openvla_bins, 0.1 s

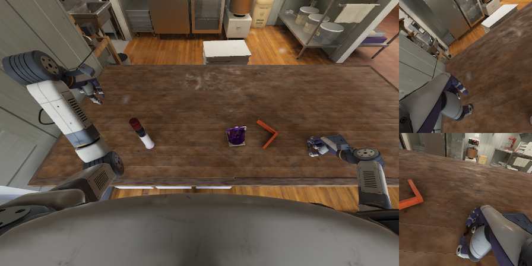R 588 83 726, -42 37 83, 28 -82 51, 16, tips 17 25 106, 17 66 107, 6 45 66, -10 42 59, -22 41 53. L -408 -143 548, 0 53 85, 17 84 -52, 12, tips 15 -27 124, 15 -66 126, 6 -43 74, -10 -40 66, -21 -39 60. Base. Head 0 58. Camera 656, 0 -53 -85

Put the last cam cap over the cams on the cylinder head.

128 128 128 128 128 128 31 128 128 128 128 128 128 128 128 128 128 128 128 128 128 128 128 128 128 128 128 128 32 128 128 128 128 128 128 128 128 128 128 128 128 128 128 128 128 128 128 128 128
